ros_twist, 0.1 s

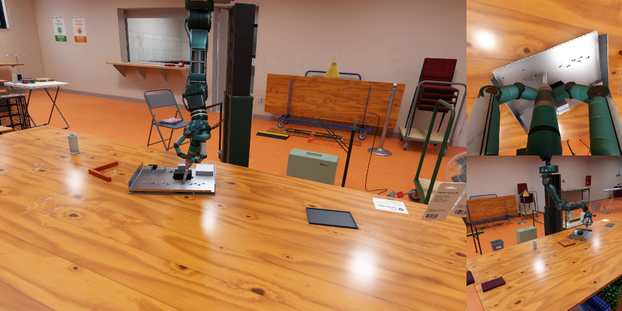R 150 479 113, 25 -3 -97, 52 -84 16, 24, tips 0 -20 136, 18 11 136, -17 10 136. Base. Camera 199 1485 494, -19 -92 -34, -98 19 5

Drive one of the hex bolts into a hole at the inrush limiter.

twist: {linear: {x: 0.016, y: 0.001, z: -0.006}, angular: {x: 0.00, y: 0.00, z: 0.00}}
gripper: {position: 0.009}
thumb: {thumb_x: 0.000, thumb_y: 0.000, thumb_z: 0.000}
index: {index_x: 0.000, index_y: 0.000, index_z: 0.000}
middle: {middle_x: 0.000, middle_y: -0.010, middle_z: 0.000}
cmd_vel: {linear: {x: 0.000, y: 0.000}, angular: {z: 0.00}}
